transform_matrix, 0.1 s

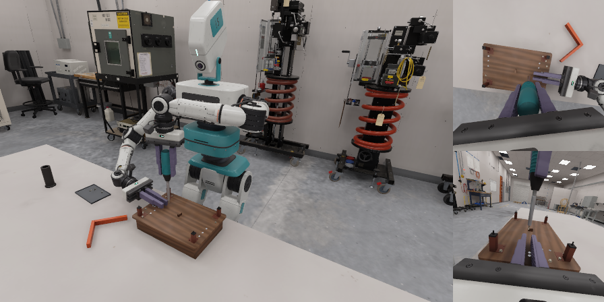R 453 23 81, 3 99 -14, 100 -3 0, 13. L 450 57 235, 0 0 -100, 26 -97 0, 37. Base. Camera 1070 628 687, -81 -42 -40, -48 88 4
right matrix: 0.003 1.000 0.027 0.453 0.138 -0.027 0.990 0.023 0.990 0.000 -0.138 0.081; gripper: 0.013
left matrix: 0.967 0.257 0.004 0.450 0.257 -0.967 -0.002 0.057 0.003 0.003 -1.000 0.235; gripper: 0.037
base: 0.000 0.000 0.000

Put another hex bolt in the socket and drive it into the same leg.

right matrix: 0.002 1.000 0.026 0.452 0.141 -0.026 0.990 -0.001 0.990 0.002 -0.141 0.086
left matrix: 0.966 0.257 0.002 0.446 0.257 -0.966 -0.001 0.087 0.002 0.001 -1.000 0.237; gripper: 0.000
